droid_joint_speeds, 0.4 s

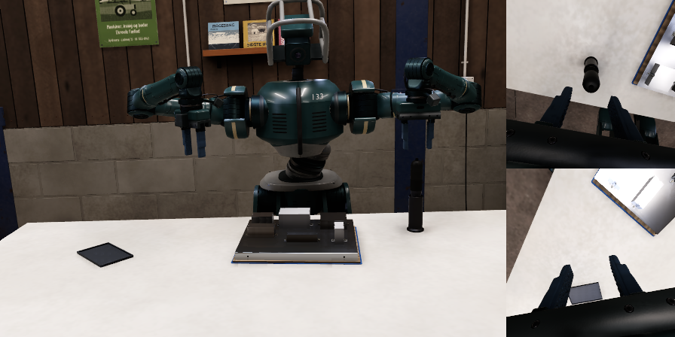R joints 113 66 -91 112 -73 105 -88, 389 -300 1017, 0 0 -100, 69 72 0, 54. L joints 103 73 -79 117 -75 109 -132, 362 325 1010, -1 0 -100, 1 -100 0, 54. Torso joints 312. Base. Camera 1827 -12 1279, -97 -8 -21, -8 100 -5

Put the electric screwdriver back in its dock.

done
